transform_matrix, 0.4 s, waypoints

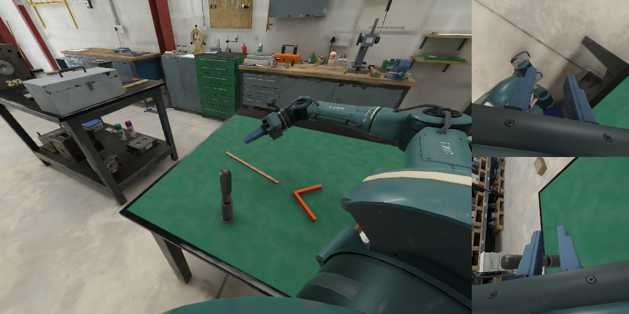R 503 -376 230, 38 78 -49, 44 -62 -65, 19. L 401 289 273, 0 0 -100, 77 -64 0, 37. Base. Head -35 38. Camera 100 -49 556, 65 -45 -61, -57 -82 0
right matrix: 0.813 0.437 0.384 0.503 -0.033 -0.625 0.780 -0.376 0.581 -0.647 -0.494 0.230; gripper: 0.019
left matrix: 0.644 0.765 0.004 0.401 0.765 -0.644 0.001 0.289 0.003 0.002 -1.000 0.273; gripper: 0.037
base: 0.000 0.000 0.000
head: -0.603 0.662

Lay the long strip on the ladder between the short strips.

right matrix: 0.909 0.317 0.269 0.497 0.126 -0.826 0.549 -0.414 0.396 -0.465 -0.791 0.183; gripper: 0.050
